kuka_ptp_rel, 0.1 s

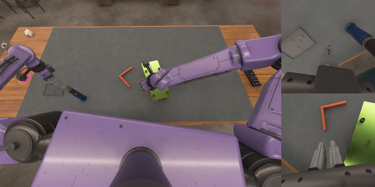R joints 114 21 53 128 -115 -42 -92, 380 43 185, 30 45 -84, 77 -63 -7, 14. L joints 113 103 56 97 -58 -109 -5, 324 572 147, -18 -8 -98, -56 -81 17, 2. Torso joints 796. Base. Camera 105 9 726, 36 5 -93, 14 -99 0

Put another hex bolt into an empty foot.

R: PTP_REL {A1 -2.41, A2 -1.04, A3 0.59, A4 -2.23, A5 -2.63, A6 1.21, A7 -2.10}
L: PTP_REL {A1 0.21, A2 -0.60, A3 0.09, A4 2.85, A5 0.63, A6 0.36, A7 -0.31}
L: GRIP(0.0)
SET_torso({t1 -2.2})
